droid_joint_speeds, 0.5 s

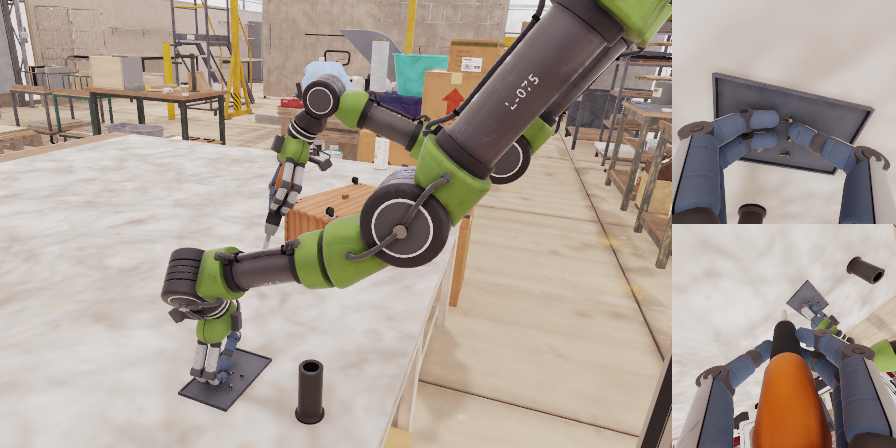R joints -22 28 83 -9 -79 -116, 646 55 253, 1 49 -87, -82 50 27, 18, tips 0 -17 144, 12 20 146, -12 16 146. L joints 14 26 46 42 -74 80, 597 275 5, 0 0 -100, 28 -96 0, 10, tips 0 13 129, 12 -13 130, -12 -13 130. Torso joints 716. Base. Camera 69 776 565, 48 -80 -35, -85 -53 4

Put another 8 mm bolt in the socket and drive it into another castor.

[0.00, 0.00, 0.00, 0.00, 0.00, 0.00, 0.98, 0.000, 0.000, 0.000, 0.000, 0.000, 0.000, 0.000, 0.000, 0.000, 0.00, 0.00, 0.00, 0.00, 0.00, 0.00, 0.92, 0.000, 0.000, 0.000, 0.000, 0.000, 0.000, 0.000, 0.000, 0.000, 0.000, 0.000, 0.000, 0.000]
